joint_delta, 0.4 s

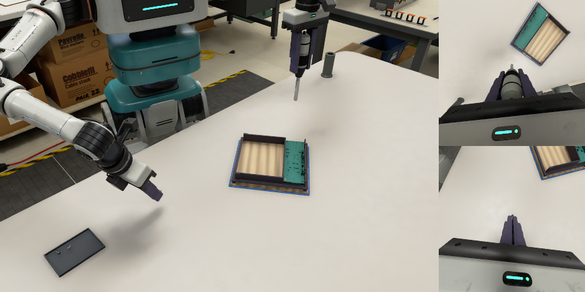R joints 71 44 -85 81 -75 73 -87, 482 -170 54, -15 43 -89, 89 45 7, 2. L joints 85 74 -68 121 97 -105 55, 364 332 241, 1 0 -100, 11 -99 0, 37. Torso joints 354. Base. Camera 1157 -319 718, -71 35 -61, 45 89 -1

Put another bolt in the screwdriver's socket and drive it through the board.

R447449529526545433557498 L501500501500502498501484
